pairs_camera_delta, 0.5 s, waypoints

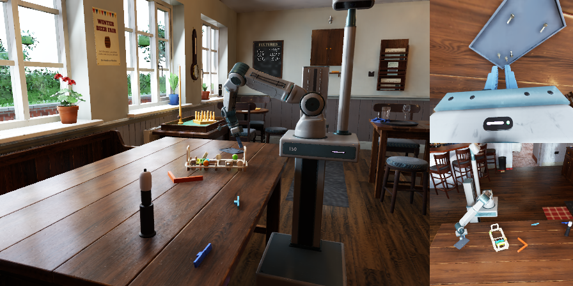R 159 15 1995, 34 93 16, 6 -19 98, 14. Base. Camera 444, 0 -98 -19

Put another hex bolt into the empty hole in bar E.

position x=-18 y=+19 z=+2 rotation rx=-2.2 ry=+7.6 rz=-30.8 | base forward=+0 left=+0 turn_left=+0.0
